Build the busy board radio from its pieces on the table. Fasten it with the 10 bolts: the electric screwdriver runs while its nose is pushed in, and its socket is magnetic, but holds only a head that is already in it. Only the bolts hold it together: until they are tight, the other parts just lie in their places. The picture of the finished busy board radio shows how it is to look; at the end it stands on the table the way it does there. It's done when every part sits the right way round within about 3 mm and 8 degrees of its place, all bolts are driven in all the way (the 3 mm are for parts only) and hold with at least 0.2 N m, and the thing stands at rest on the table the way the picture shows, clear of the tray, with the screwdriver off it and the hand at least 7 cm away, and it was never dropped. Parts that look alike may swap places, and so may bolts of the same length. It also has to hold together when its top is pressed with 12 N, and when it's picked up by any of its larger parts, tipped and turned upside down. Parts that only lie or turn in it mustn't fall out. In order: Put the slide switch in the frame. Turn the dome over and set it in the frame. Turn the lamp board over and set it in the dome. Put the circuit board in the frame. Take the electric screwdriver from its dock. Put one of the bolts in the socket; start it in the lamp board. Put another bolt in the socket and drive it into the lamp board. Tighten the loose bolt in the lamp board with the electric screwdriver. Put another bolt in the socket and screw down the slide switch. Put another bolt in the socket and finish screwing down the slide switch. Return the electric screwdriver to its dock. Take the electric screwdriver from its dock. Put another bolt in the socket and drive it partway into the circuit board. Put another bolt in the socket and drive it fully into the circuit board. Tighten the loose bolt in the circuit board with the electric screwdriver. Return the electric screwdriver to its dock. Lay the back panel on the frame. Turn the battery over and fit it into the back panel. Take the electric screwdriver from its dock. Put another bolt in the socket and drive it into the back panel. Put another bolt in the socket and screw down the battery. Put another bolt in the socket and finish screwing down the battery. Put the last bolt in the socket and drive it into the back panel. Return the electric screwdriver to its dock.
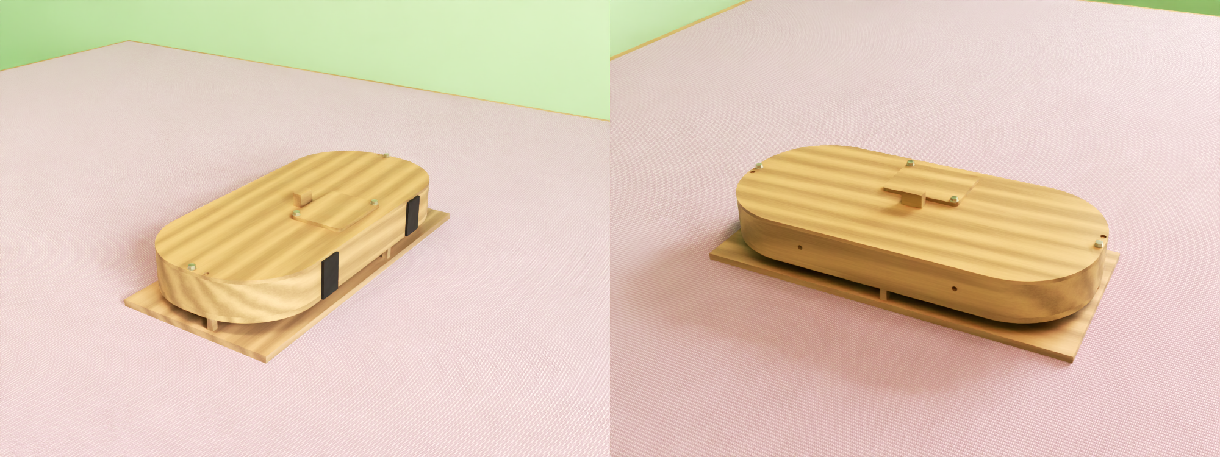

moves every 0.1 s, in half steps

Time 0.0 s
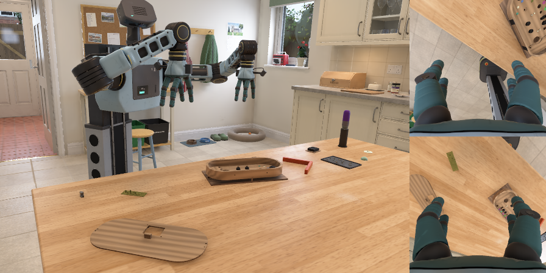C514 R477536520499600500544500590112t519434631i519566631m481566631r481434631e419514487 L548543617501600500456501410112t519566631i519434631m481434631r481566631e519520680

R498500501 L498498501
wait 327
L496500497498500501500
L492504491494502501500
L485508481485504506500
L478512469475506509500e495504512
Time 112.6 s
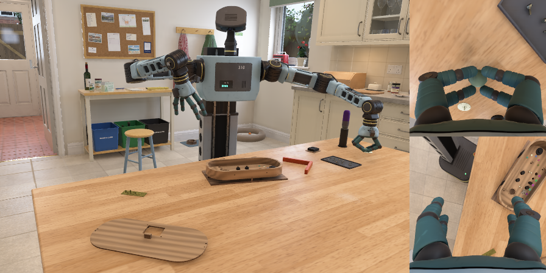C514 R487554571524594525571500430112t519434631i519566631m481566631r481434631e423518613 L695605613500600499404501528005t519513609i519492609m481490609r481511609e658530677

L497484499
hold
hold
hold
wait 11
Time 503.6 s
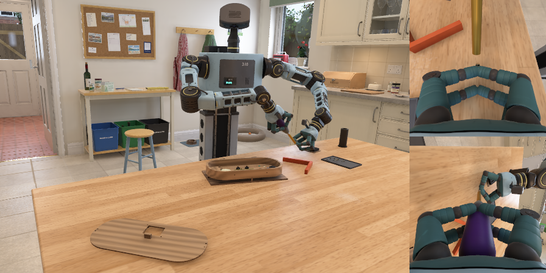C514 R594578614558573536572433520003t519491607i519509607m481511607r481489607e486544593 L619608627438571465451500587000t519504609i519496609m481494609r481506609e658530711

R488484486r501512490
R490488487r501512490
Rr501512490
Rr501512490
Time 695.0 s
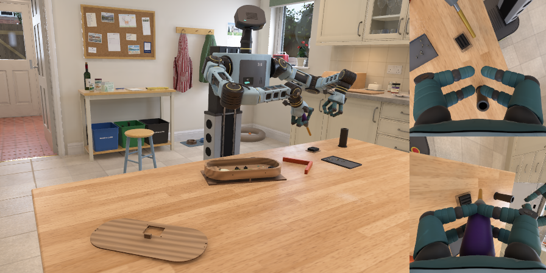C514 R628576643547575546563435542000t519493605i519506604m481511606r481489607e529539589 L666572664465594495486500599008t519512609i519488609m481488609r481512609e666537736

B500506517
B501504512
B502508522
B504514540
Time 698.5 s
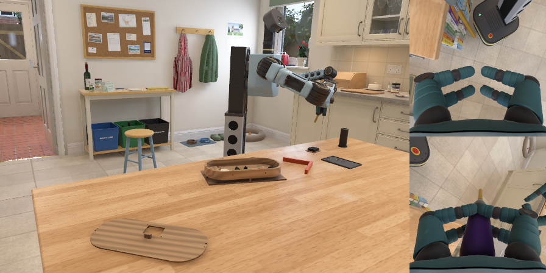C514 R675576723508575565524435572000t519493605i519506604m481511606r481489607e633539622 L693572763476594475428500569008t519512609i519488609m481488609r481512609e646537822

R500494488497502502500i500493495m500488491r500512490
R505488476491506505500t500505497
R510480457483510510500
R519470439476516514500t500504497i500494496m500489491r500511491
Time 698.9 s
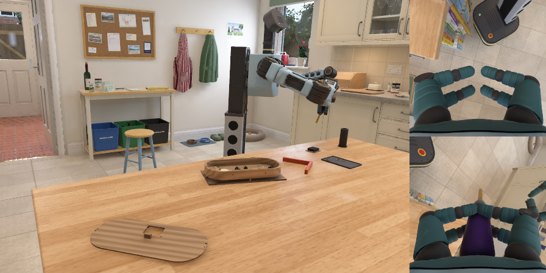C514 R677575719508579560529440575000t519493605i519507604m481511607r481489607e633537621 L693572763476594475428500569008t519512609i519488609m481488609r481512609e646537822

R523462418469522518500
R524456404463526521500
R525452394459528521500
R527450393456530520500
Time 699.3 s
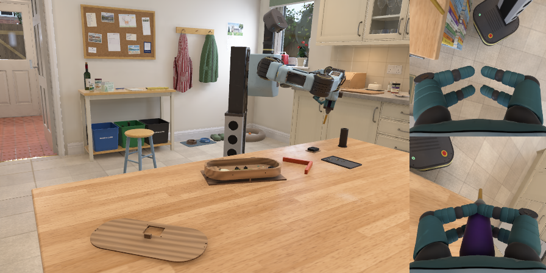C514 R680569705506589544544458579000t519493605i519507604m481511607r481489607e635528618 L693572763476594475428500569008t519512609i519488609m481488609r481512609e646537822

R531446396455532518500
R531444396454534517500m500489492e516430507
R533444395452534513500
R531450396454534512500
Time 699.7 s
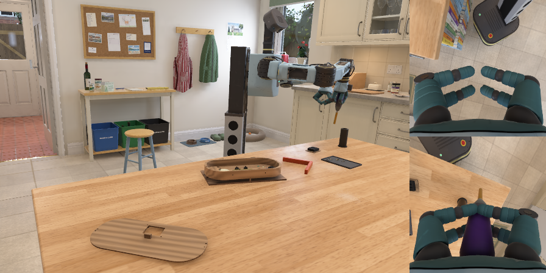C514 R687559684502599516564487575000t519493605i519507604m481511607r481489607e637517618 L693572763476594475428500569008t519512609i519488609m481488609r481512609e646537822

R527456405459530509500
R521464419464526506500
R516470438472518504500
R509478458480512502500
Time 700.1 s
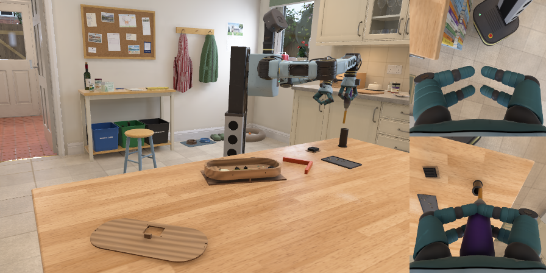C514 R691553671499600497575503567000t519493605i519507604m481511607r481489607e638510620 L693572763476594475428500569008t519512609i519488609m481488609r481512609e646537822

R503486477
hold
R498498497497502499500
hold
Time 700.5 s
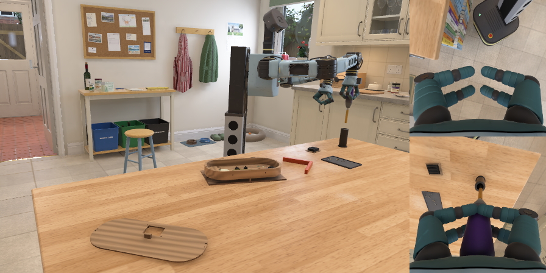C514 R691552669499600493576505565000t519493605i519507604m481511607r481489607e638509620 L693572763476594475428500569008t519512609i519488609m481488609r481512609e646537822

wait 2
R496496497
R496498497
R495504498
R496512500
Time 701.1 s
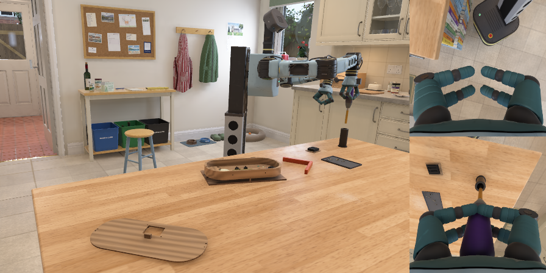C514 R691553669499600493576506565000t519493605i519507604m481511607r481489607e638509620 L693572763476594475428500569008t519512609i519488609m481488609r481512609e646537822

R494522501499500498500
R494530501498500497500
R493532499
R495530498
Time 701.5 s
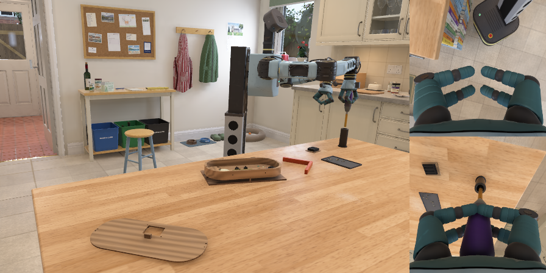C514 R691558669500600492576505565000t519493605i519507604m481511607r481489607e638511620 L693572763476594475428500569008t519512609i519488609m481488609r481512609e646537822

R496524497
R496516497
Rm500489491
hold
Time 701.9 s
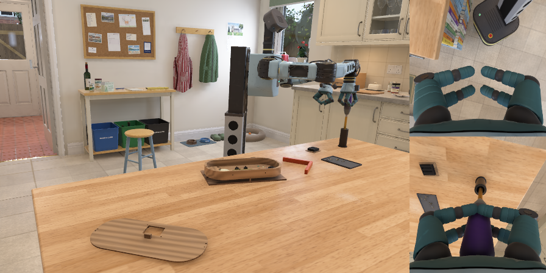C514 R690562669500600492576505565000t519493605i519507604m481511607r481489607e637513619 L693572763476594475428500569008t519512609i519488609m481488609r481512609e646537822

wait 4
R497502499
R496508500
R496522500e501504502
R495540498
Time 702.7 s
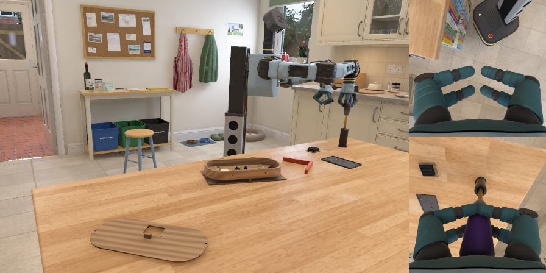C514 R690563669500600492576505564000t519493605i519507604m481511607r481489607e637513619 L693572763476594475428500569008t519512609i519488609m481488609r481512609e646537822

R496558497
R496570497
R499568498
R497554499
